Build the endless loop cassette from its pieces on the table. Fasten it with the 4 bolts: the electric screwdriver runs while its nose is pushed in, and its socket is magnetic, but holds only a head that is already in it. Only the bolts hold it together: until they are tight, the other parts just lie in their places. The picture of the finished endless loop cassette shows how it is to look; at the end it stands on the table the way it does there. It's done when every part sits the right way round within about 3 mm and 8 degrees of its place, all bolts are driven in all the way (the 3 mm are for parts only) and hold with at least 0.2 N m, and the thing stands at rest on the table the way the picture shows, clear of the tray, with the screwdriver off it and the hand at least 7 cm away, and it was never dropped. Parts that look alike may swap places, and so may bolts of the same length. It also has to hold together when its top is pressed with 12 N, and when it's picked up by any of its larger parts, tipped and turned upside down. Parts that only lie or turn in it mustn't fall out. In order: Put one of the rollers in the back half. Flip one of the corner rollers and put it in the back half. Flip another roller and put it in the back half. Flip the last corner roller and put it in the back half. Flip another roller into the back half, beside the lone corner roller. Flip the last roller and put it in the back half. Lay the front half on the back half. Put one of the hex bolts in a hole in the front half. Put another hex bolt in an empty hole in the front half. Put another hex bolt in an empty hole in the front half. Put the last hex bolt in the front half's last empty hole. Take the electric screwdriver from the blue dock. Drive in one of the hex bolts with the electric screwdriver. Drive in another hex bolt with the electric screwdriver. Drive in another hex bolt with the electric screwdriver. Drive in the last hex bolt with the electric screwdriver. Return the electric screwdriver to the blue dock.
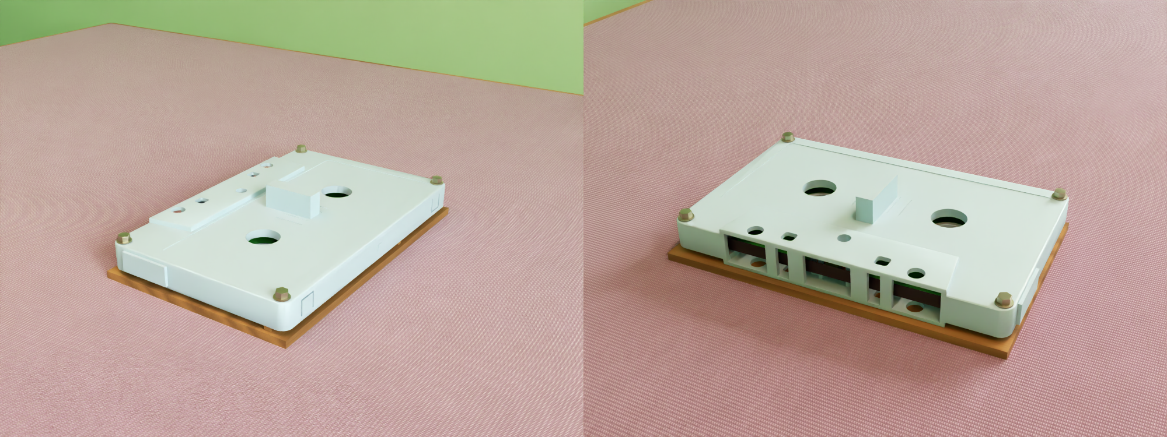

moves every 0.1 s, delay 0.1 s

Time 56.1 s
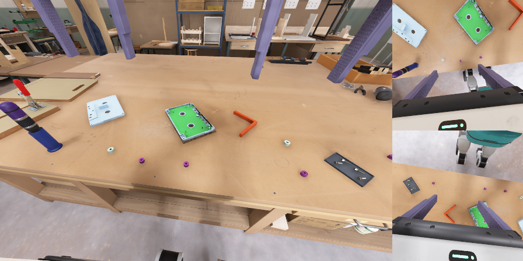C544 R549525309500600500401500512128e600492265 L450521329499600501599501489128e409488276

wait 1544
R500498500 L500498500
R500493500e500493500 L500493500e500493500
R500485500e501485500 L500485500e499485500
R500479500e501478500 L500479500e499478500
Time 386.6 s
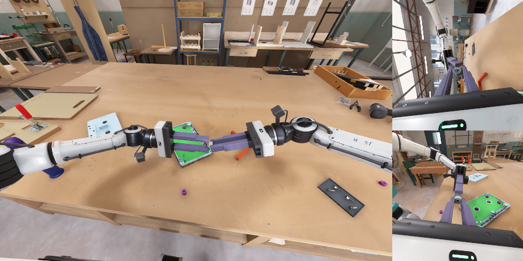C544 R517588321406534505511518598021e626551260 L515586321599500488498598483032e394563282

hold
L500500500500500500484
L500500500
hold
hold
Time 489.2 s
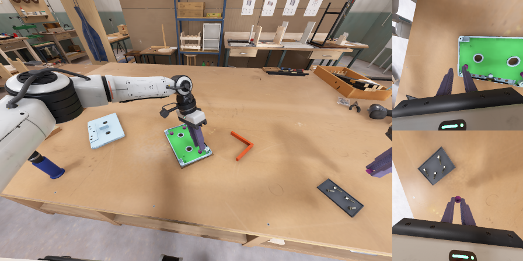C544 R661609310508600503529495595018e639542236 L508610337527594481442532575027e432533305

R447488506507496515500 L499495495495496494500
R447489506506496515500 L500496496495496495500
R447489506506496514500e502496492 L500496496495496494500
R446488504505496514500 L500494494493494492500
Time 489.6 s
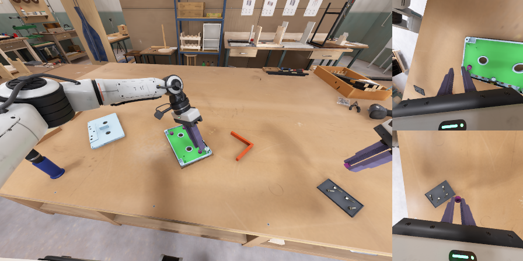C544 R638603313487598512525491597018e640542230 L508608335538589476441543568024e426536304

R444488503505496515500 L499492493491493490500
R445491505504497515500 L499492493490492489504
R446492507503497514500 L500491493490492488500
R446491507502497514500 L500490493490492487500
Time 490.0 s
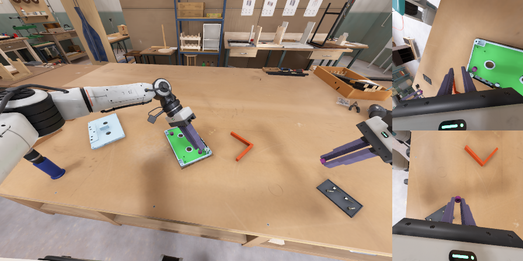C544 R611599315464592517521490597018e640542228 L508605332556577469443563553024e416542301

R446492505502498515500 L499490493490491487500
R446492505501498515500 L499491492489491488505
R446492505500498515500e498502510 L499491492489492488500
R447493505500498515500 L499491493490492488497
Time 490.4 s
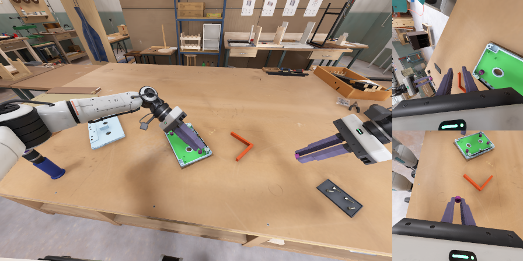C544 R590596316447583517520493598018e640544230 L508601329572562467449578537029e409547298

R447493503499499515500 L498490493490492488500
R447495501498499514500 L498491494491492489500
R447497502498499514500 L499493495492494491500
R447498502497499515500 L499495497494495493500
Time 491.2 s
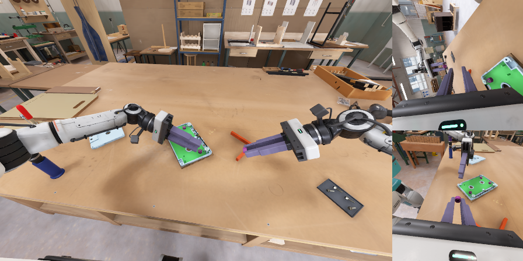C544 R544591318416553509516509598018e635551244 L507594325590533472468594510026e398556289

R449496504497499513500 L500493495491493490500
R453496504498499511500 L500491495490492488500
R461497503498500508500 L501491495490492488500
R473498503499500505500 L504492495490492489500
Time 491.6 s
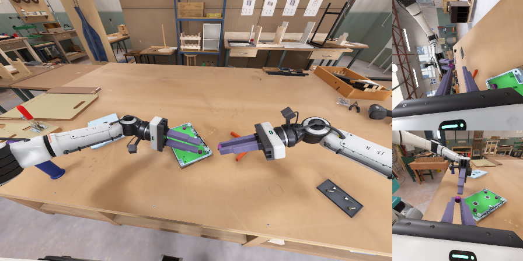C544 R522590320407537505512516598018e628558253 L507591323597515480484599495031e394561283

R484499502500500503500 L507493496492493490500
R494500502 L510496497494495493500
L510498498497498496503
R500500500 L506500499499499498500
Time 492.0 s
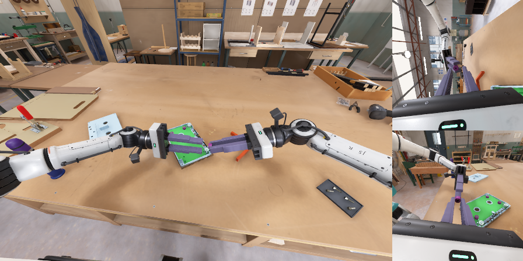C544 R516589321406534505512517598018e625562257 L510589322599501487497599483031e392567279

L501500500
L500500499500500500495
hold
L500500500
L500500500500500500504
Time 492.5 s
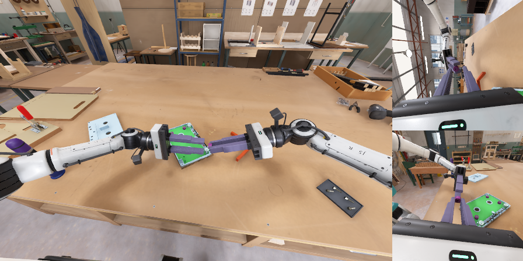C544 R516589320406534505512517598018e625562257 L511589321599499488498599483034e392568279

hold
L500500500
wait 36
L501499500
L506497499
L511496498
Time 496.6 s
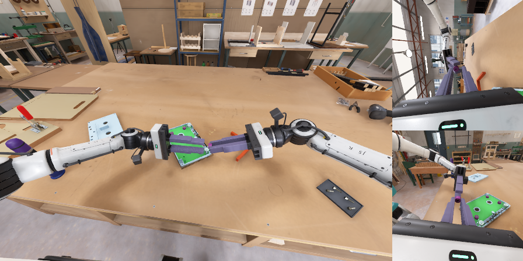C544 R516589320406534505512517598018e625562257 L511589321599499488498599483028e393568279

L512498499
L510499499
L505500500
hold
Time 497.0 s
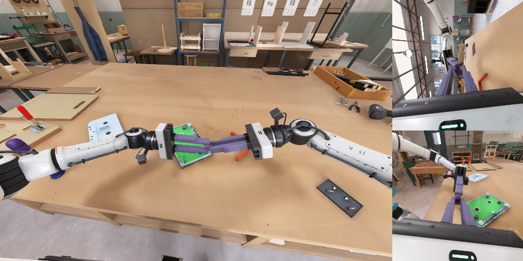C544 R516589320406534505512517598018e625562257 L516588321599499488498599483028e395568280

L500500500500500500485
hold
hold
hold
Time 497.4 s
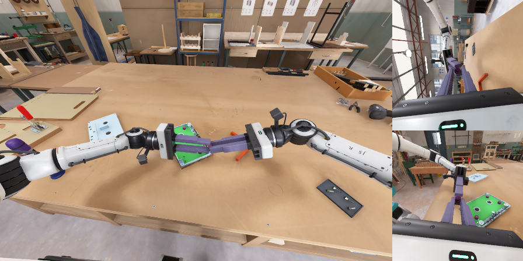C544 R516589320406534505512517598018e625562257 L516588321599499488498598483018e395568280

hold
L500500500500500500495
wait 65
R500500500500500500515
R500500500500500500511
hold
hold
R501500500 L499500500
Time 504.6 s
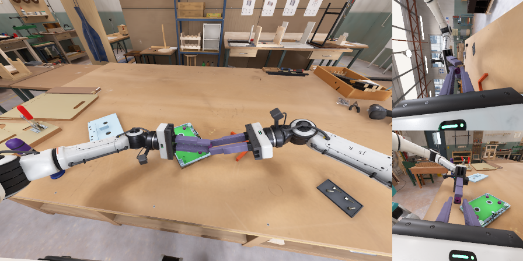C544 R516589320406534505512517598033e625561257 L516588321599499488498598483018e395568280

R507500499500500499500 L494501501501500502500
R516501497500500497500 L486502502502501504500
R531501495499500492500 L482506504503503511500
R544501492498500485500 L481512507505504518500
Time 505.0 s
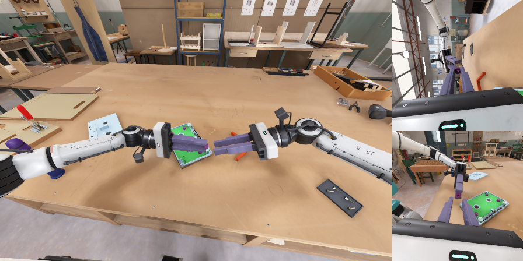C544 R521590320407537505512517598029e626560255 L512589321599505487493599485018e393567280

R550501489498501479500 L483513508507504520500
R551503487498501475500 L488512506506503519500
R551504485497501473500 L493509504504502515500
R550505483496501472500e507473490 L496507503503502511500e502482507
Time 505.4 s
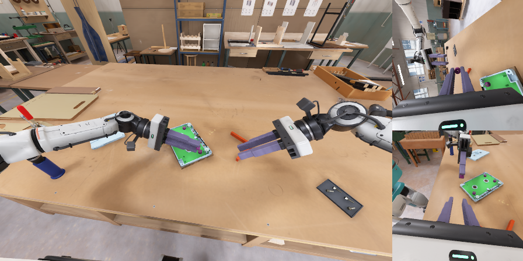C544 R543590315424565505519514597029e633549248 L506594324593533484466594494018e391555283

R550507484497500472500 L496507502503502510500
R552509485497500472500 L496507503504502511500
R552510485496501472500 L495510504505503515500
R551510485497501472500 L493514506507504520500
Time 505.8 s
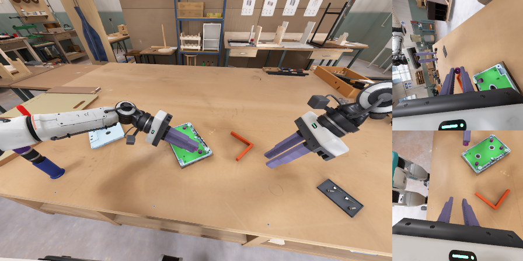C544 R568593308462592503526508596029e636538243 L503597326584552483447585501018e393546287

R548510487497501474500 L490517508507504524500
R545510488497501476500 L489517509507504525500
R534507491498500481500e499493502 L489516509508505524500
R521504495498500488500 L489514508508505522500
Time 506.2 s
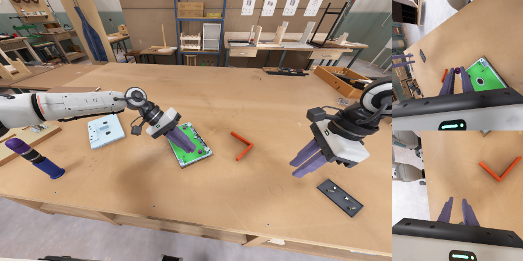C544 R586597303492600501529502596029e636536243 L499604329562577485424564512018e399537292

R510502498499500494500 L491511507506503518500
R503502499 L493508506504502513500
L495506504503502510500
L496506503503502509500
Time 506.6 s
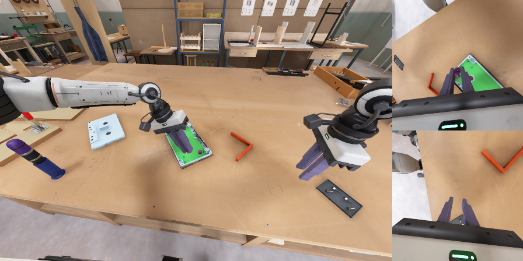C544 R590599302500600500529500596029e636536243 L496610332539591489411541521018e409529297

L494509505504502513500
L492512507506503517500
L491515508506503519500
L491517508506503519500
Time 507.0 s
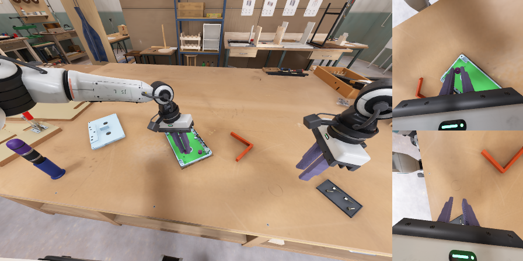C544 R590599302500600500529500596029e636536243 L493614334520598494406521526018e416525300

L492516506505503515500
L495513504504502509500
L497508502502501504500e510498501
R500500500 L499503500
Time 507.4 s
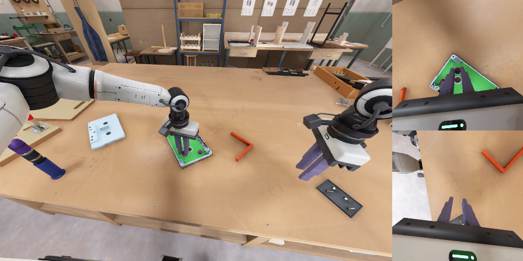C544 R590598302500600500529500596029e636536243 L490620337500600500404500530018e429523303

hold
hold
hold
hold
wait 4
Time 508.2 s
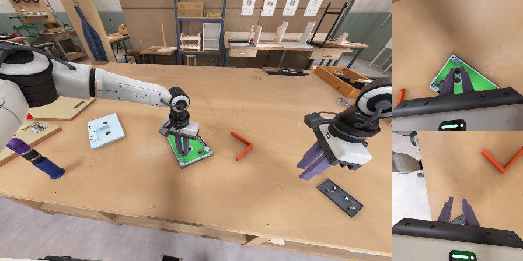C544 R590598302500600500529500596029e636535243 L490620337500600500405500530018e429522303

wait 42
L500503500
L501505500
L501506500
L500506500
L499506499
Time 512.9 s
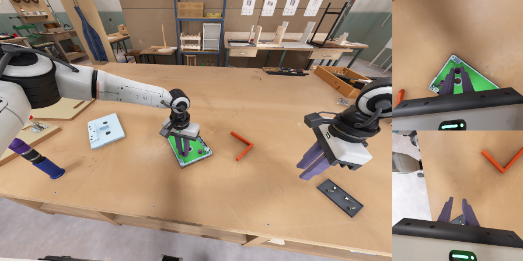C544 R590598302500600500529500596029e636535243 L490621337500600500405500530018e429523303

L500505499
L500504500
L500504501
L500503501
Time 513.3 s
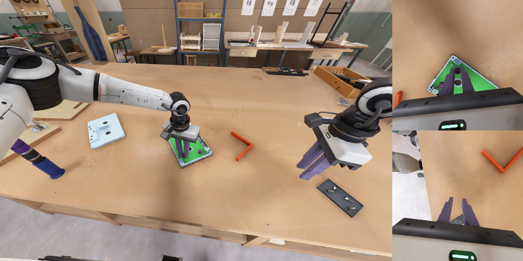C544 R590598302500600500529500596029e636536243 L490623336500600500405500530018e430524304

L499501500
L499501499
L500502498
hold
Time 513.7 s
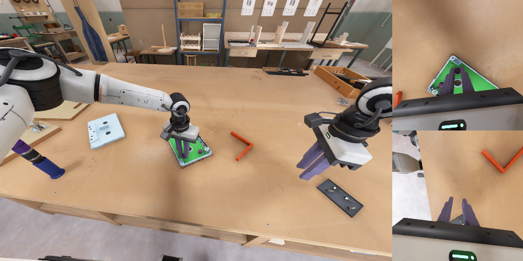C544 R590598302500600500529500596029e636536243 L490624336501600500405501530018e430524304

L501501499
hold
L500501500
L500501500500500500515
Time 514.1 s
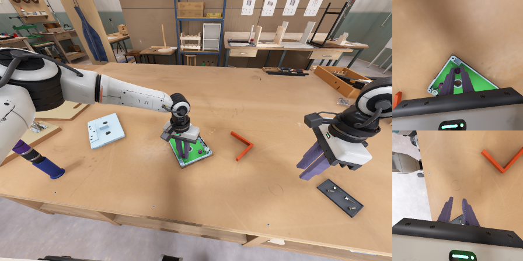C544 R590598302500600500529500596029e636535243 L490625336500600500405500530018e430525304

L500501500500500500505
hold
hold
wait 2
L500498500
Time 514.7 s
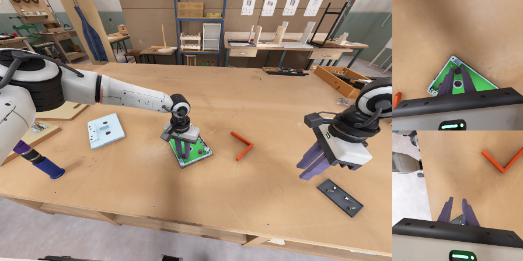C544 R590598302500600500529500596029e636536243 L490625336500600500405500530023e430525304

L500496500
L500494500
L500494500
L500495500
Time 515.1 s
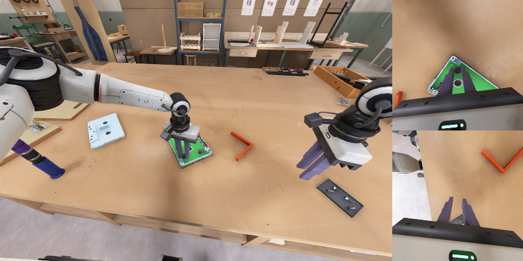C544 R590598302500600500529500596029e636535243 L490623336500600500405500530023e430524304

hold
hold
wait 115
L500499501
L498492501500499500500
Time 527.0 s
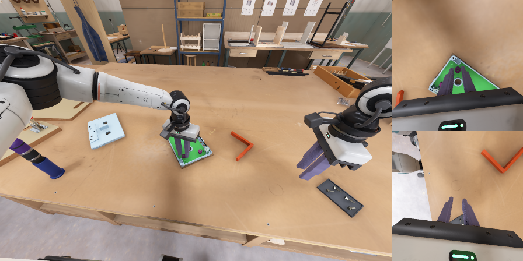C544 R590598302500600500529500596029e636535243 L490622336500600500405500530023e429523304

L494484503501498499503
L480481508504495498500
L466482514506492497507
L457485519506491497500
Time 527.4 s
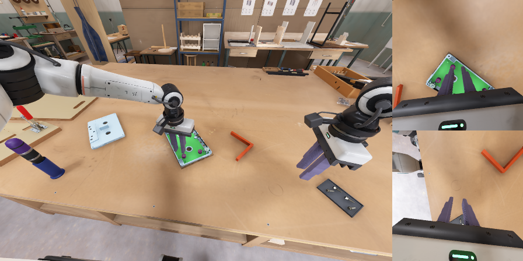C544 R590598302500600500529500596029e636536243 L484616339502600504403501524023e424520302

L454490521506491497510
L453492521506491497500e465497482
L454492521506491497503
L453493523506490497500
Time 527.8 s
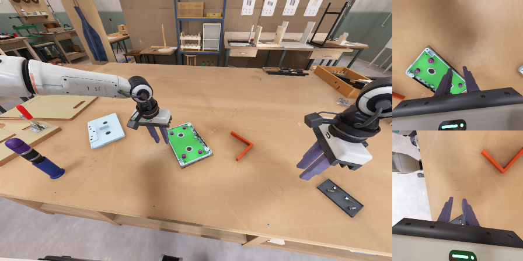C544 R590598302500600500529500596029e636535243 L464611348506599514401505511036e407518294

L452495524506490498503e471510482
L451495524506490499500e472516483
L451496523506490499504
L451497522506489500500
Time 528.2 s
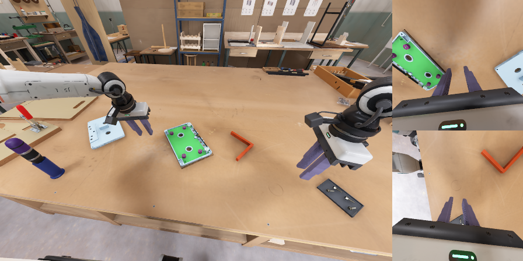C544 R590598302500600500529500596029e636536243 L442608358507597524400508496043e394522286

L451499522506489501503
L451500522505489501500
L450501521505489501503
L450501520505488502500
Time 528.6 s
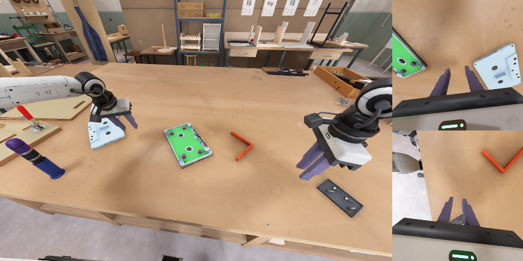C544 R590598302500600500529500596029e636536243 L418608368501594533403508479049e387526279

L450501520505488503504
L451503520504488503500e501502501
L450504519504488503503
L450505519504488504500
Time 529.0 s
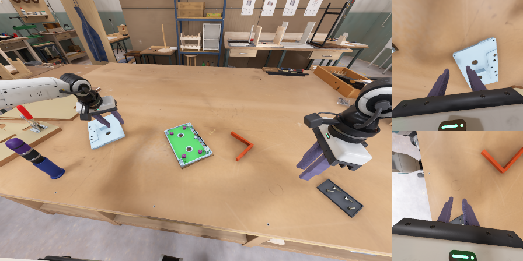C544 R590598302500600500529500596029e636536243 L398609376492592537407507464056e386528279

L450507519504488504500
L454508519504488503500
L460510517504489503500
L474511512503492503500
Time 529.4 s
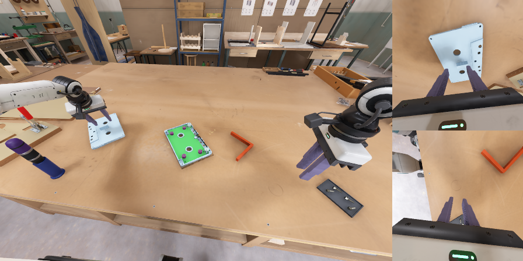C544 R590598302500600500529500596029e636536243 L377612383481590540415505448056e389532283

L487511507502495502506
L495507503
hold
L501500500500500501496
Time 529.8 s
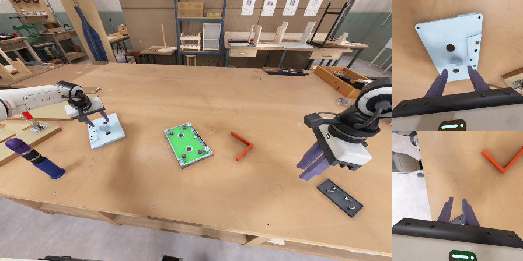C544 R590598302500600500529500596029e636536243 L371616386477588540418505442062e392536286

hold
L501500501500500500500
L500500500500500500507
L500500500
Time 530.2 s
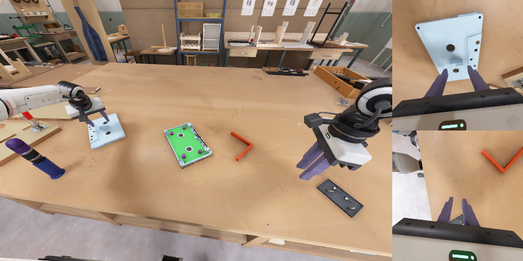C544 R590598302500600500529500596029e636536243 L371616386476588540418504442058e393536287

hold
hold
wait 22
L501504501
L501509501501500499500
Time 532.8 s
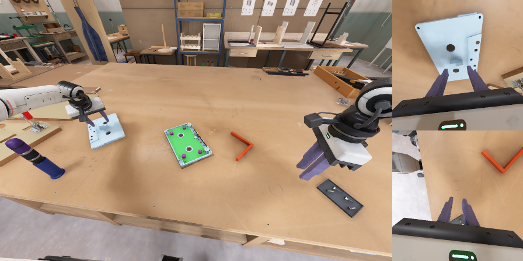C544 R590598302500600500529500596029e636536243 L371617386476588540418504442059e393536287

L501513501
L500515501500500500500
L501513501
L500510500
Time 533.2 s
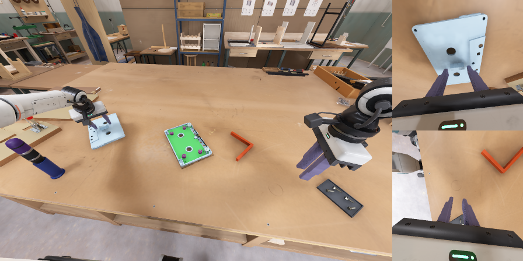C544 R590598302500600500529500596029e636536243 L372622386476588541418505443059e394538288

L499507499
hold
hold
L500500500500500500474
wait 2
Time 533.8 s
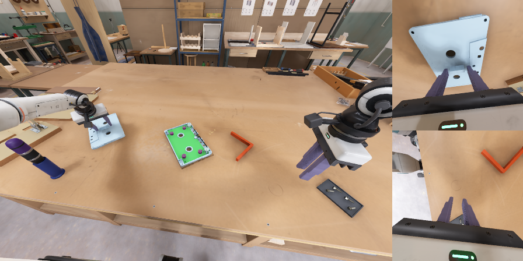C544 R590598302500600500529500596029e636536243 L372624386476588541418504442059e394540288

hold
hold
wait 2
L500496501
L499490501499500501500
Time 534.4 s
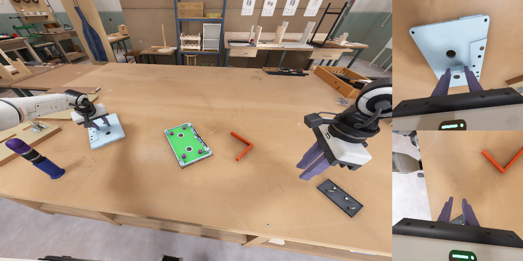C544 R590598302500600500529500596029e636536243 L372624386476588541418505443042e394540288

L499480501
L499473500499500502500
L499475500499500502500
L500482500499500502500
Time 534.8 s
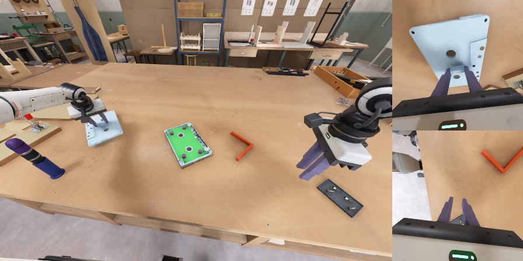C544 R590598302500600500529500596029e636536243 L371617386475588540418502443042e394536287

L500490500
hold
L500499499
hold
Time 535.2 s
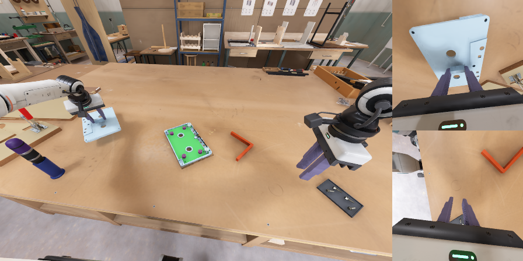C544 R590598302500600500529500596029e636536243 L371612386473588539418500443042e393534287

hold
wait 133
L501497500500502500500
L504493499500505500500e496493496
L508489495500511500500
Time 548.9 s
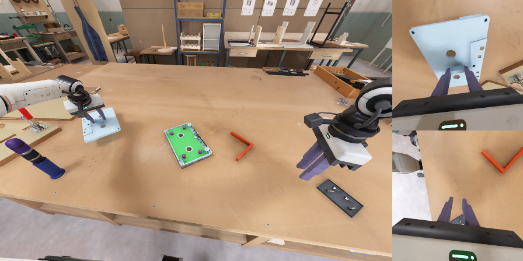C544 R590598302500600500529500596029e636536243 L371611386474588539417500444042e393534287

L515487489500519500500
L520488483500524500500
L523489481500526499500
L525491480499526499500
